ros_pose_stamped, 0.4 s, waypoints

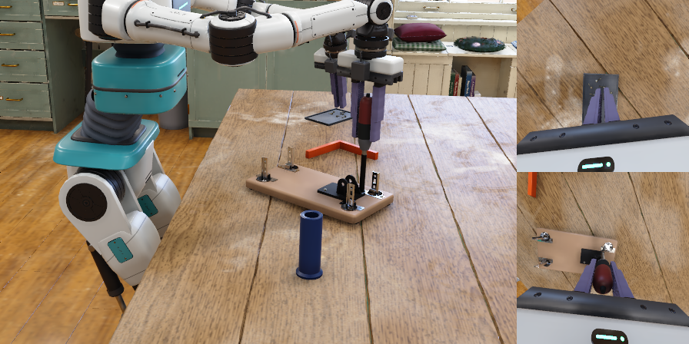R 577 -233 164, 1 1 -100, 82 -57 0, 33. L 537 426 44, 13 22 -97, 87 -50 0, 7. Base. Camera 485 -1640 619, -9 93 -36, 100 10 1
right_pose: {position: {x: 0.5772, y: -0.2327, z: 0.1645}, orientation: {x: -0.886, y: -0.463, z: -0.009, w: 0.004}}
right_gripper: {position: 0.0327}
left_pose: {position: {x: 0.5369, y: 0.4258, z: 0.0445}, orientation: {x: -0.858, y: -0.497, z: -0.111, w: 0.065}}
left_gripper: {position: 0.0070}
base: {forward: 0.0000, left: 0.0000, turn_left: 0.000}

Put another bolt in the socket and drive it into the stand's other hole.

right_pose: {position: {x: 0.5769, y: -0.2325, z: 0.1587}, orientation: {x: -0.886, y: -0.463, z: -0.008, w: 0.005}}
right_gripper: {position: 0.0000}
left_pose: {position: {x: 0.5371, y: 0.4256, z: 0.0443}, orientation: {x: -0.858, y: -0.497, z: -0.111, w: 0.065}}
left_gripper: {position: 0.0085}
base: {forward: -0.0002, left: 0.0000, turn_left: 0.000}
